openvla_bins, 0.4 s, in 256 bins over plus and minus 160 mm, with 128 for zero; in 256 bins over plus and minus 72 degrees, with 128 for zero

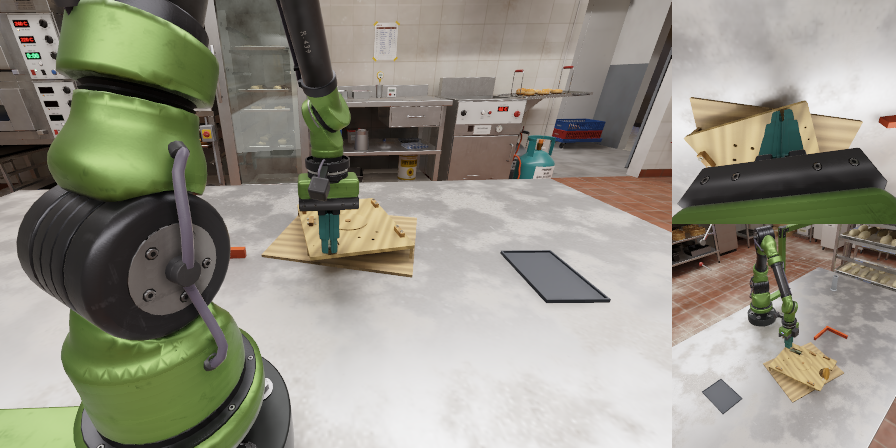R -12 35 547, 1 90 43, -100 4 -7, 5. Camera 314, -1 -90 -43

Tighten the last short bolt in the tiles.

128 128 128 128 128 128 14
